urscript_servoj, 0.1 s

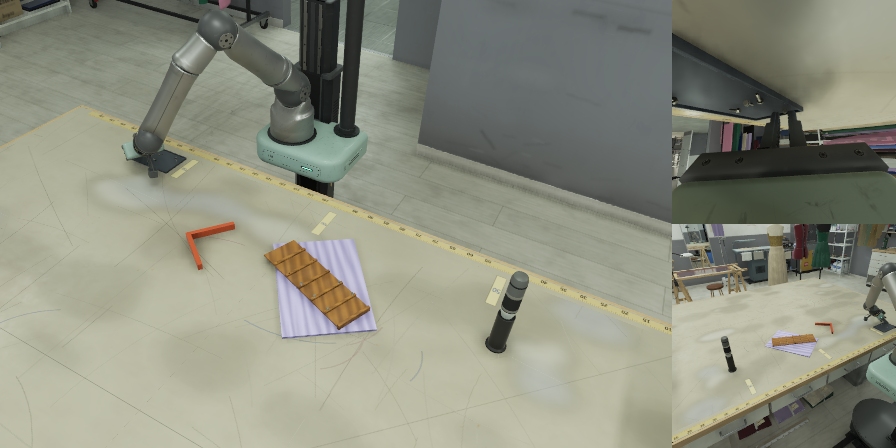R joints 10 42 -20 112 -54 48 -42, 386 -353 22, -38 -66 -64, 87 -49 -1, 11. Torso joints 406. Base. Camera 1449 851 1030, -69 -33 -65, -47 88 5
servoj([0.1693, 0.7248, -0.3442, 1.9497, -0.9361, 0.8352, -0.7300])
rq_move(229)
set_torso([0.406])
set_base([0.000, 0.000, 0.0000])

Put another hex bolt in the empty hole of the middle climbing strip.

servoj([0.1687, 0.7315, -0.3447, 1.9496, -0.9382, 0.8307, -0.7231])
